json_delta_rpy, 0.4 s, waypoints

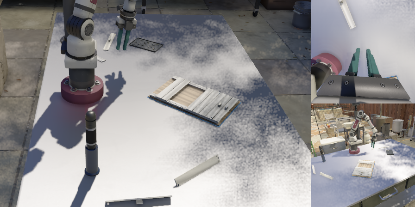R 167 229 95, -16 -5 -99, 95 27 -16, 20. Camera 69 -1439 925, 13 82 -56, 99 -12 7

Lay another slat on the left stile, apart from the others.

{"arm": {"position": {"x": -125.7, "y": 99.1, "z": -8.6}, "rotation": {"roll": 10.2, "pitch": -5.6, "yaw": 23.3}}}
